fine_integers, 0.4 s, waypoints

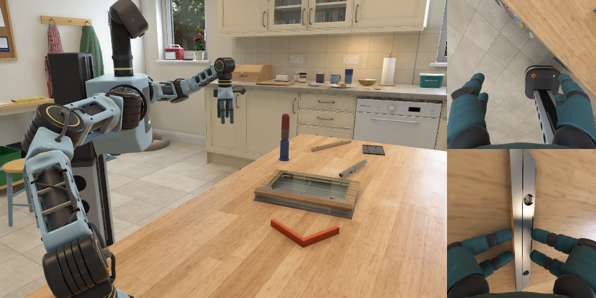R 110 -701 -2, 16 27 -95, 47 82 31, 23, tips 19 -20 109, 19 20 109, -19 20 109, -19 -20 109. L 423 270 199, 0 0 -100, 0 -100 0, 112, tips 19 66 131, 19 -66 131, -19 -66 131, -19 66 131. Base. Camera 219 -1179 485, 13 95 -28, 99 -14 -1
11025,-70056,-163,7783,29204,4637,2337,1857,-1959,10881,1857,1997,10913,-1857,1992,10907,-1857,-2018,10866,42283,27019,19868,-31415,-50,43,11170,1856,6610,13104,1857,-6609,13104,-1857,-6609,13104,-1857,6613,13102,0,0,0

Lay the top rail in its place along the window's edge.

11060,-69962,-278,7774,29185,4702,1825,1857,-1696,10750,1857,1564,10718,-1857,1582,10716,-1857,-1614,10735,42305,27016,19927,-31430,-50,44,11170,1856,6610,13104,1857,-6609,13104,-1857,-6609,13104,-1857,6613,13102,26,17,-8
